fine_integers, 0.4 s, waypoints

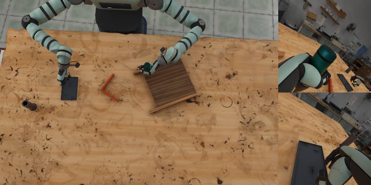R 619 -274 40, 11 14 -98, 83 -56 2, 6, tips 14 26 90, 15 53 91, 5 37 62. L 557 160 169, -12 -98 -15, -99 10 11, 0, tips 10 -43 99, 16 -40 103, 4 -31 96. Base. Camera 1035 175 1466, -25 -1 -97, -5 100 1
61921,-27396,4028,-27067,-14352,-2528,638,1440,2611,9004,1502,5329,9133,522,3690,6192,55687,16048,16864,12844,-12983,9791,0,1020,-4277,9907,1580,-4002,10253,353,-3079,9627,0,0,0

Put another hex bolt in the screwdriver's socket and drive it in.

61912,-27493,3597,-28334,-11300,-2956,616,1444,2591,9008,1501,5326,9125,521,3703,6197,55745,16064,16349,12753,-12799,9804,0,522,-5791,9095,1652,-3121,9788,462,-3386,9896,1,1,0
